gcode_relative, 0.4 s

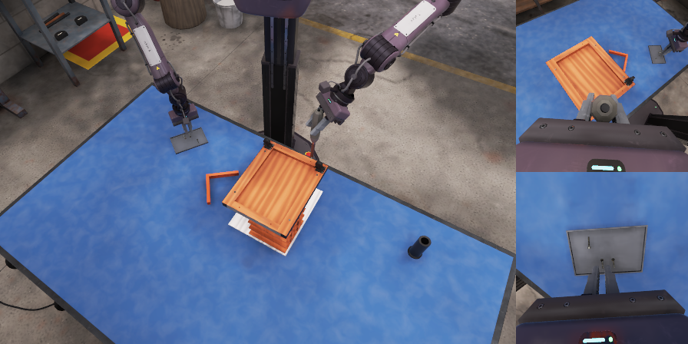R 304 -327 38, 0 0 -100, 62 -78 0, 10. L 464 212 354, 30 -51 -81, -87 -50 0, 29. Base. Camera 1208 247 1186, -54 -16 -83, -23 97 -4

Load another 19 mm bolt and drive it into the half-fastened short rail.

T1 G91 G1 X0.0 Y0.0 Z0.0 A0.0 B0.0 C0.0 S9.9
T2 G91 G1 X0.1 Y0.1 Z-9.7 A0.0 B0.0 C0.0 S0.1
